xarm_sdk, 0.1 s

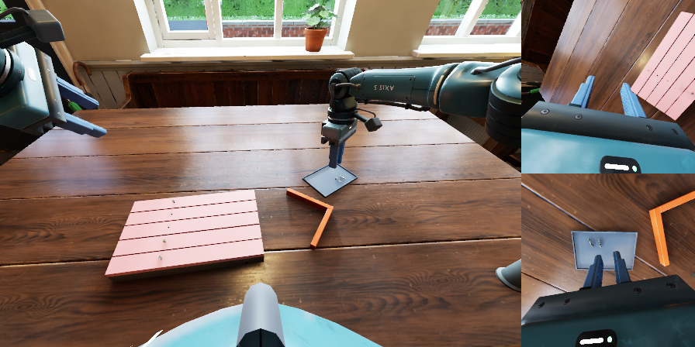R 577 -214 77, -14 -8 -99, -75 66 5, 20. L 452 298 277, 63 -11 -77, -74 -38 -56, 48. Base. Head 0 42. Camera 113 0 448, 74 0 -67, 0 -100 0
right.set_servo_cartesian([577.1, -214.4, 77.0, 177.1, -8.8, -131.3])
right.set_gripper_position(155)
left.set_servo_cartesian([451.9, 298.4, 277.3, -143.9, -18.8, -76.1])
left.set_gripper_position(373)
base.move(0.0, 0.0, 0.0)
head.move(0.0, 42.0)

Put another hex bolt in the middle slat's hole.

right.set_servo_cartesian([581.6, -228.2, 54.5, 179.5, -9.9, -133.9])
left.set_servo_cartesian([452.0, 298.3, 277.4, -143.9, -18.8, -76.1])
base.move(0.0, 0.1, 0.0)
head.move(0.0, 42.1)
